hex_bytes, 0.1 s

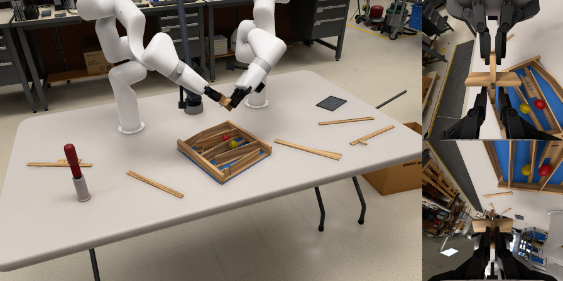R -10 541 1168, 78 62 5, -31 33 89, 7. L 66 572 1182, -64 62 -45, -31 33 89, 20. Camera 833, -2 53 85, 100 4 0

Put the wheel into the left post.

800800800800800800FFF8008007FF800800800FFF
